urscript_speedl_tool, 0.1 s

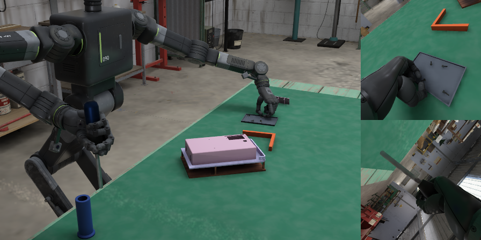R -197 426 903, 27 8 -96, 95 12 28, 0, tips 16 47 122, 23 58 124, 6 53 124, -10 37 76, -22 36 73. L 365 717 1838, -20 97 -12, -56 -2 83, 3, tips 18 -34 106, 18 -60 107, 7 -43 73, -10 -40 65, -21 -39 58. Base. Camera 719, 0 37 93, 100 1 0

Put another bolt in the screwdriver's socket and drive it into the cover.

speedl(in_tool([0.000, 0.000, 0.000, 0.00, 0.00, 0.00]), a=5) # right
rq_move(254) # right
set_thumb([0.000, 0.000, 0.000]) # right
set_index([0.000, 0.000, 0.000]) # right
set_middle([0.000, 0.000, 0.000]) # right
set_ring([0.000, 0.000, 0.000]) # right
set_little([0.000, 0.000, 0.000]) # right
speedl(in_tool([0.030, 0.000, -0.003, 0.03, 0.25, 0.02]), a=5) # left
rq_move(249) # left
set_thumb([0.000, 0.000, 0.000]) # left
set_index([0.000, 0.000, 0.000]) # left
set_middle([0.000, 0.000, 0.000]) # left
set_ring([0.000, -0.009, 0.009]) # left
set_little([0.000, 0.000, 0.000]) # left
set_base([0.000, 0.000, 0.00])
